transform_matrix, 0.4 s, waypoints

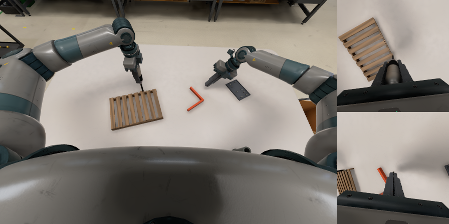R 620 -241 62, 1 44 -90, -13 -89 -44, 2. L 577 180 160, 0 0 -100, 100 -4 0, 36. Base. Camera 116 0 709, 42 1 -91, 2 -100 0
right matrix: 0.992 -0.126 0.009 0.620 -0.118 -0.891 0.438 -0.241 -0.048 -0.435 -0.899 0.062; gripper: 0.002
left matrix: 0.036 0.999 0.004 0.577 0.999 -0.036 0.005 0.180 0.005 0.004 -1.000 0.160; gripper: 0.036
base: 0.000 0.000 0.000

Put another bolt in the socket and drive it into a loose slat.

right matrix: 0.922 0.386 0.017 0.606 0.287 -0.713 0.640 -0.130 0.259 -0.585 -0.768 0.062; gripper: 0.004
left matrix: 0.036 0.999 -0.001 0.576 0.999 -0.036 0.007 0.180 0.007 -0.001 -1.000 0.156; gripper: 0.000
